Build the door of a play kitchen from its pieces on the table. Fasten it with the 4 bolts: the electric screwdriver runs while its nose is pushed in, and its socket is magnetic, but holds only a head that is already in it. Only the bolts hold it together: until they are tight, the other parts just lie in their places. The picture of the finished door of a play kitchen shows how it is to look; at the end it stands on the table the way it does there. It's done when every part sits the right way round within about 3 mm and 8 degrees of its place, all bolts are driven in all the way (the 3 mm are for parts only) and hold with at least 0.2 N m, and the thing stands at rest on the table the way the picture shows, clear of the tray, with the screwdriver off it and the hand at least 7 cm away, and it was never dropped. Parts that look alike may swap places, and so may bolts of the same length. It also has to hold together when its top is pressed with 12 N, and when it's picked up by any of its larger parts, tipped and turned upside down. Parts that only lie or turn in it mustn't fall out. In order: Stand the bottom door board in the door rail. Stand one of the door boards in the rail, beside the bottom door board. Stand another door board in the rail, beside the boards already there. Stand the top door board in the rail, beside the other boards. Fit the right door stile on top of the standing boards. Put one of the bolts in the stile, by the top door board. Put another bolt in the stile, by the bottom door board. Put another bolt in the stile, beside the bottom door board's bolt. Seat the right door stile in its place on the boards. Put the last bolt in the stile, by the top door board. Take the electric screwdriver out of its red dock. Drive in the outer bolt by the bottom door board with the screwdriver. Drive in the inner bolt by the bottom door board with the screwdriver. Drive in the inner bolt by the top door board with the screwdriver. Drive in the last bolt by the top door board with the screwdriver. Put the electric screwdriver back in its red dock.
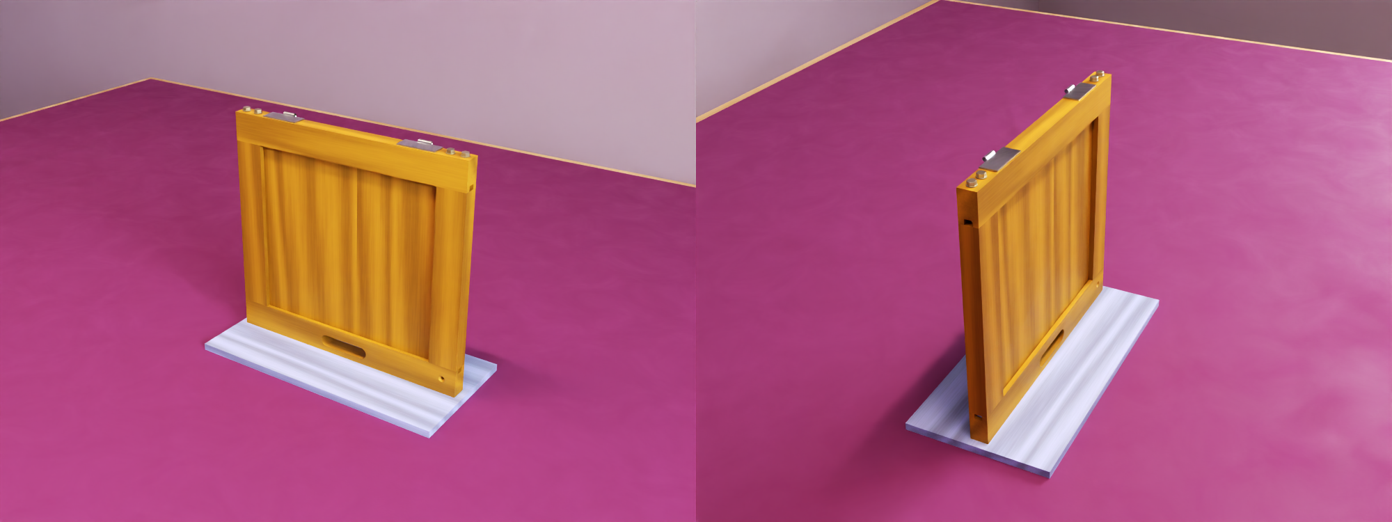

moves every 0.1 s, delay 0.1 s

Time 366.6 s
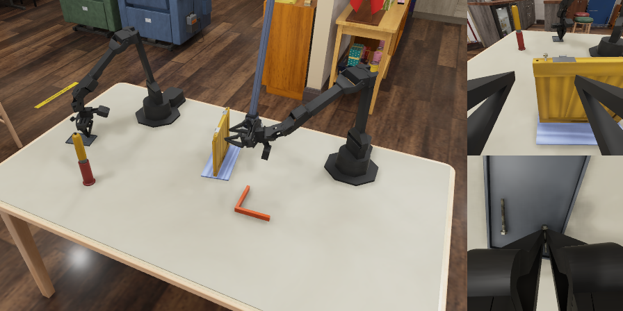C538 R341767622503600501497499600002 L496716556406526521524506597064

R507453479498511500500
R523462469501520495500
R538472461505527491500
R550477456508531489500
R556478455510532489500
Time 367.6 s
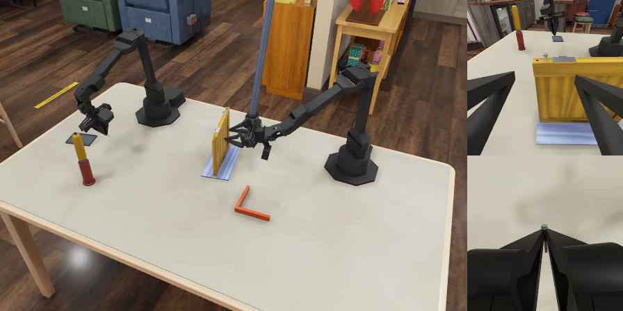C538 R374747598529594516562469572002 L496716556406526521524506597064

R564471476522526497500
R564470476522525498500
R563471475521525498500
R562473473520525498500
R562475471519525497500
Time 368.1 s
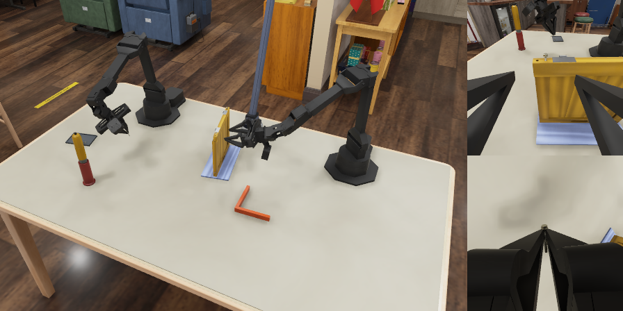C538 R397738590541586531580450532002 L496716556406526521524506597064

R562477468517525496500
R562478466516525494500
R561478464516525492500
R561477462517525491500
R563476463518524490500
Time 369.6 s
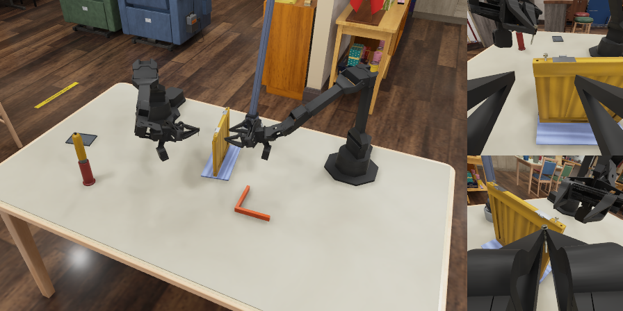C538 R473711558589524539543483411002 L496716556406526521524506597064

R527487499518500493500
R515499498510500495500
R507505498504500498500
R503503498
R501498499
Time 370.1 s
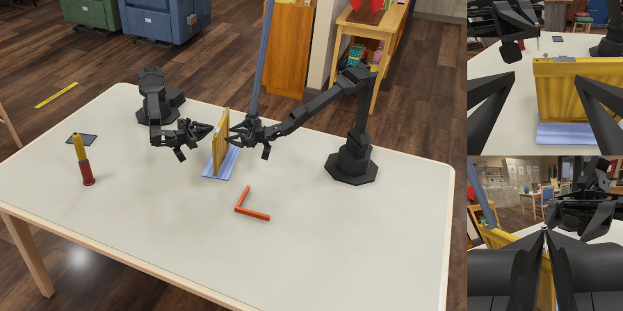C538 R484710558590506543543506410002 L496716556406526521524506597064

R500490500497501498500
R499484501
R499483501496501498500
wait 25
R500483502497500498500
R501484502
R503483501498501498500
R504483501
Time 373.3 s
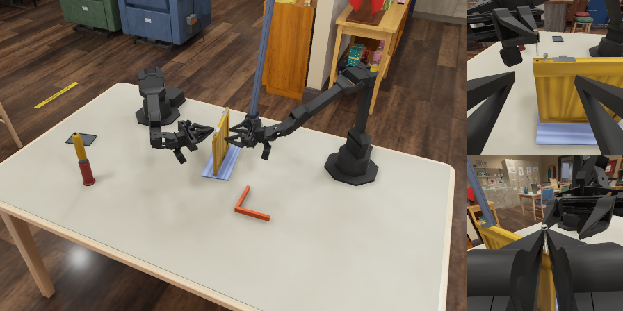C538 R484711558590505543542506410002 L496716556406526521524506597064

R505484501
R504484502497501498500
hold
R500485502
R499485502
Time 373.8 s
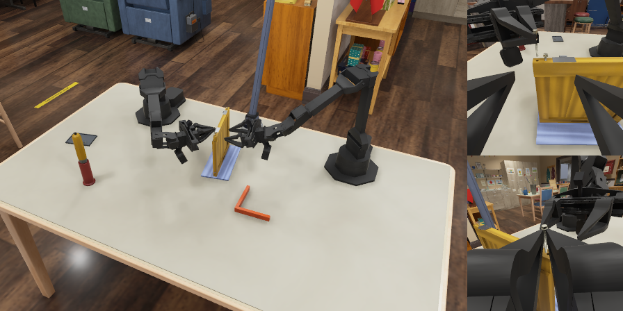C538 R485711558591505542541506409002 L496716556406526521524506597064

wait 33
R500486501
R501486501497501499500
R502487500
R503487500
hold
hold
R502488501496500500500
R501489501
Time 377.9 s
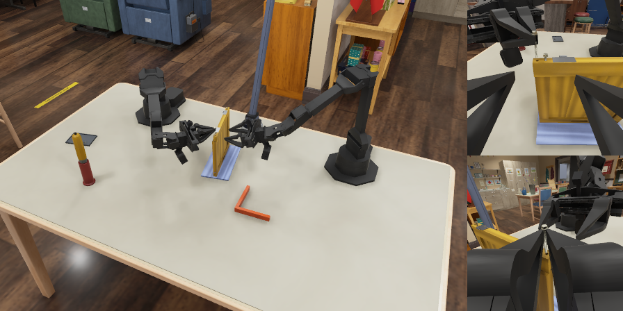C538 R485711557591505541541506409002 L496716556406526521524506597064

R501490501
R501490501496500500500
R502490501496500500500
R502491501496500501500
hold
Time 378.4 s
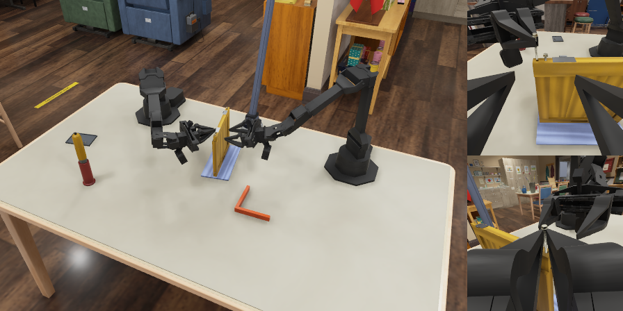C538 R485712557591507541541506409002 L496716556406526521524506597064

R502490501
R502490501496500500500
hold
R501489501
hold
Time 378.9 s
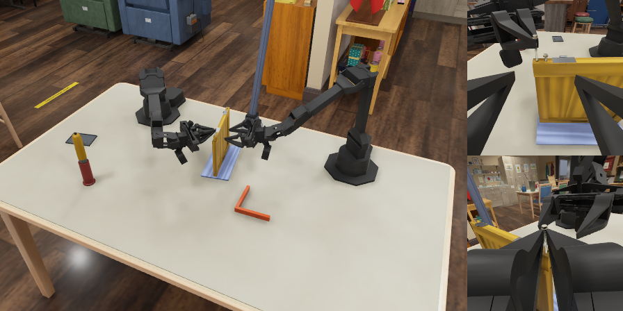C538 R485712557591508541541506409002 L496716556406526521524506597064

R500489502
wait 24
R500487502498500499500
R500483503498500498500
R500481503499500497500
R500479503499500496500
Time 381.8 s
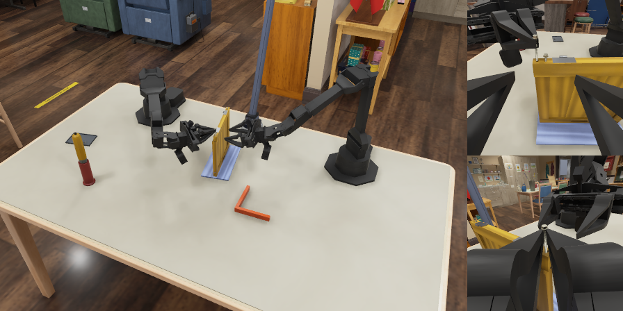C538 R486712557591508541541506409002 L496716556406526521524506597064

hold
hold
hold
hold
hold
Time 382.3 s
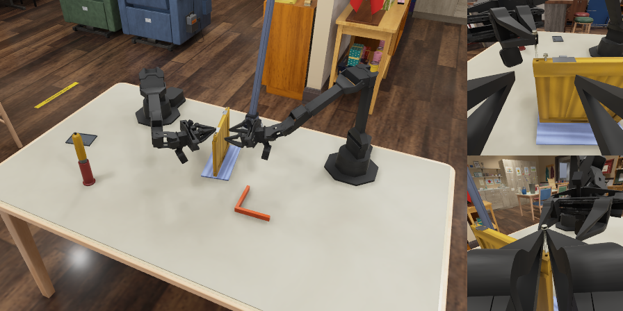C538 R486711557591506541541507409002 L496716556406526521524506597064

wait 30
R500485502497500499500
R500486502
R500487502
R500488502496500500500
hold
hold
R500487502
R500487501
R500488501496500500500
R500489501
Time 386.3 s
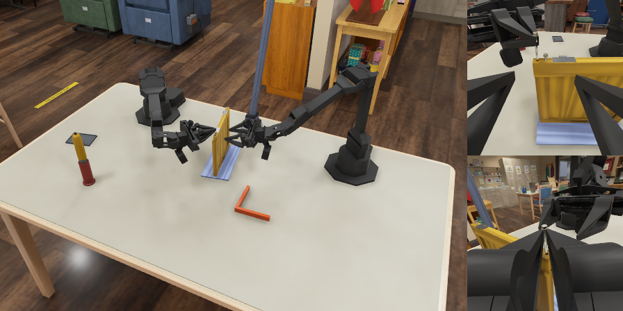C538 R485711558591507541541507409002 L496716556406526521524506597064

R500489501496500501500
R501490502
hold
R501490502496500501500
hold
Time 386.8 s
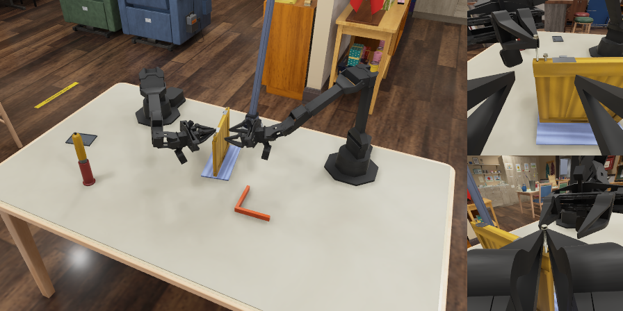C538 R485712558591508541541507409002 L496716556406526521524506597064

hold
hold
R500490501
R500489501
hold
hold
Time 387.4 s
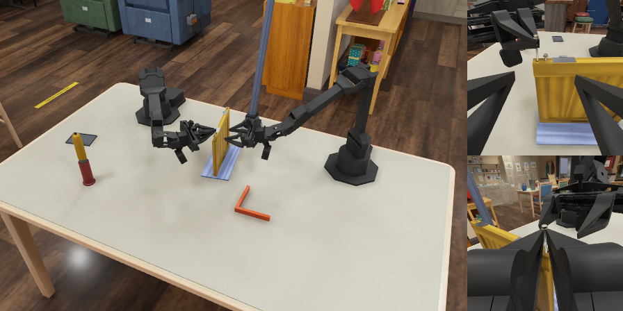C538 R486712558591509541541507409002 L496716556406526521524506597064

R499489501
hold
hold
hold
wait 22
R499488501497500499500
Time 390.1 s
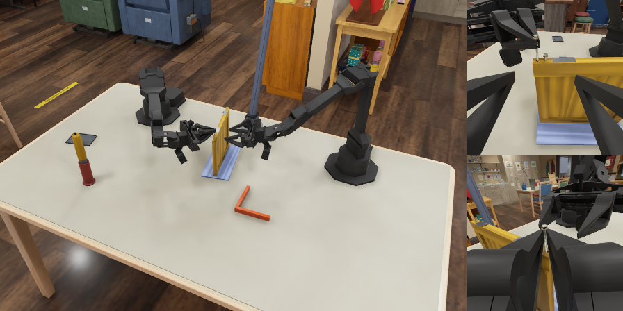C538 R486712558590510541541507409002 L496716556406526521524506597064

R500484502498500498500
R500482502498500497500
R500481502498500496500
R499481502
hold
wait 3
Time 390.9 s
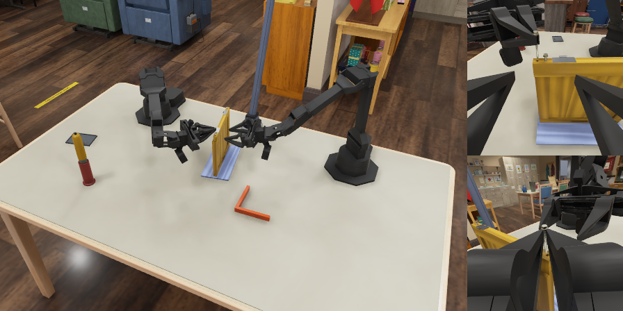C538 R486711558591507542541507409002 L496716556406526521524506597064

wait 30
R500486501
R501487501497500499500
hold
R501488500496501500500
hold
hold
R501487501
R501488501496500499500
R501489502496500500500
R501490502
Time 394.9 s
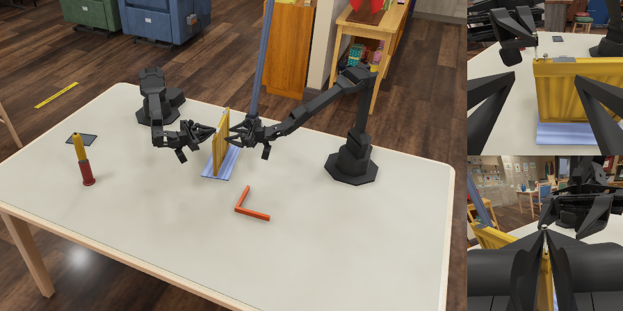C538 R486711557591509541540507409002 L496716556406526521524506597064

R501490502496500500500
R500490503496500500500
R501490503
R501490503496499501500
R501491504
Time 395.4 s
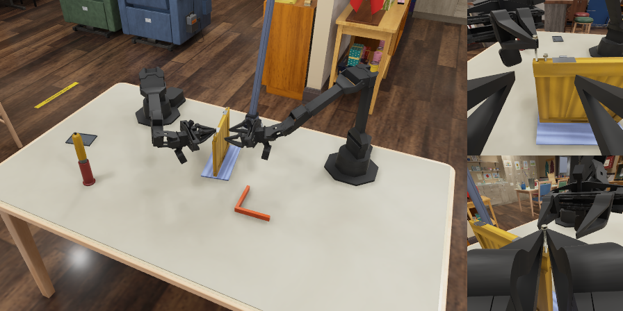C538 R486712557591510541540506409002 L496716556406526521524506597064

hold
hold
R500490503497500501500
hold
hold
R500490502
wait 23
R500489502498500500500
R500486502498500498500
R500483502498500497500
R500482502499500496500
R500482502
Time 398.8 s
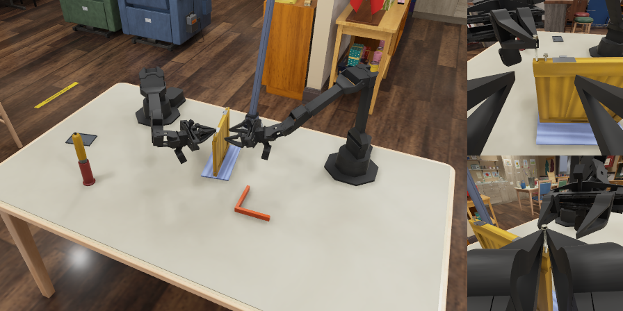C538 R486712557591510541540505409002 L496716556406526521524506597064

hold
hold
hold
hold
R499486502
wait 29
R500487502497500499500
hold
R501488503497500500500
hold
R501488502497500500500
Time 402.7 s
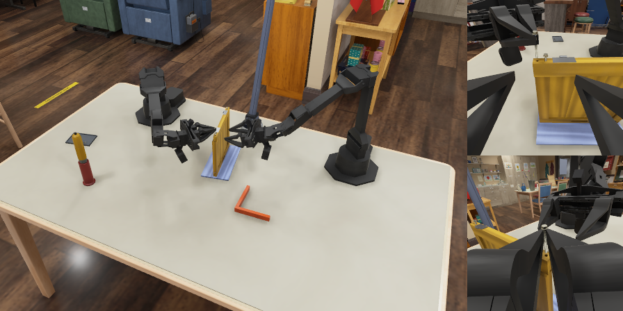C538 R486711557591509541540506409002 L496716556406526521524506597064

hold
R501487502497500500500
R501488502496500500500
R501489502
R501489501496500500500
R501489502496500500500
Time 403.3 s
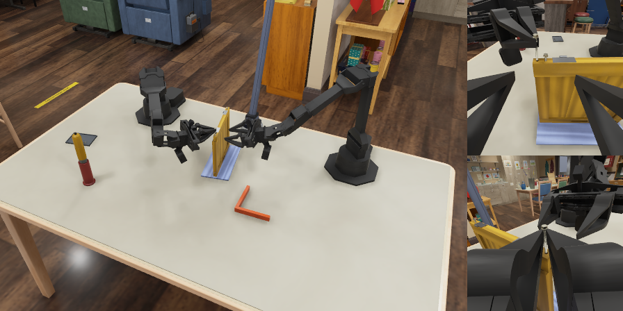C538 R486712557591510541540506409002 L496716556406526521524506597064

R501490502496500500500
R501490502496500501500
R500490502
hold
hold
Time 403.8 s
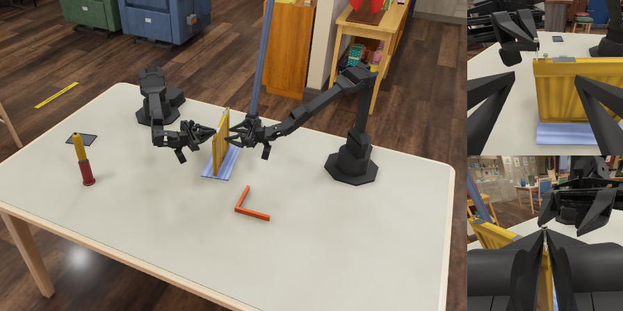C538 R486713557590513541540506409002 L496716556406526521524506597064

hold
R500486502
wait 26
R499486502
R497486502
R496486502
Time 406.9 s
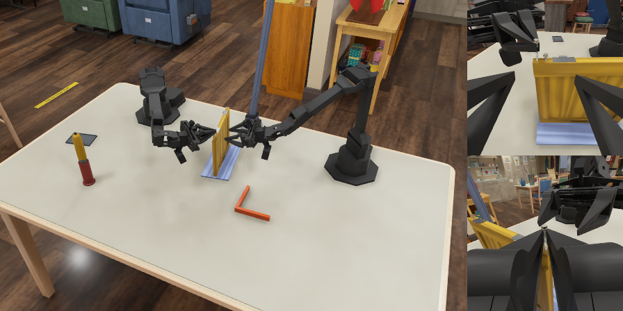C538 R486713558590513541540507409002 L496716556406526521524506597064

R495485502497499499500
R495485502
hold
hold
R498485501496500498500
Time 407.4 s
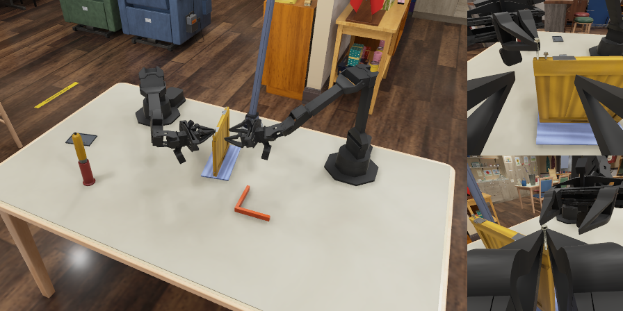C538 R485713558590513542541507409002 L496716556406526521524506597064

R499485501
hold
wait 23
R498486501
R497486502
R496486502
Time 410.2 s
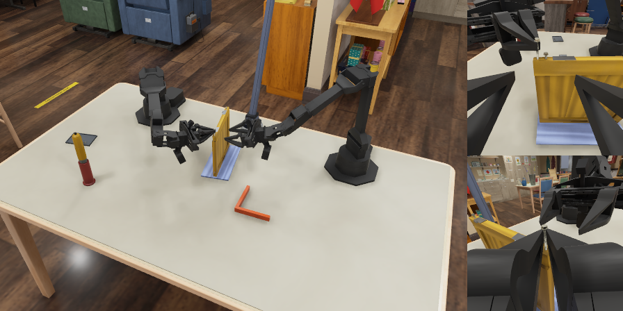C538 R485713558590513542541506409002 L496716556406526521524506597064

R496486502497499499500
R496485502
R496485502
hold
R499485502
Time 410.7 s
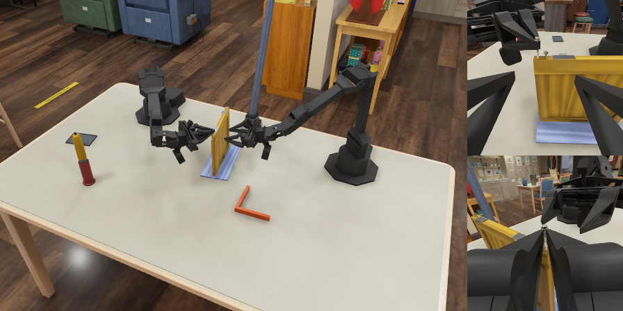C538 R484713558590513542542506409002 L496716556406526521524506597064

R500485502
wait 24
R498486502
R497486502
R496486503
hold
R496485503
hold
R498484503
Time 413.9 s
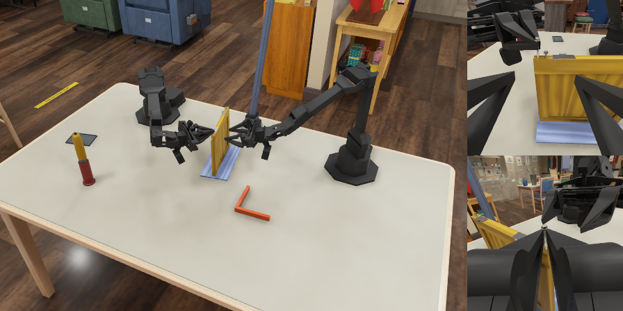C538 R484713558590513542542506409002 L496716556406526521524506597064

R499483503
hold
hold
hold
hold
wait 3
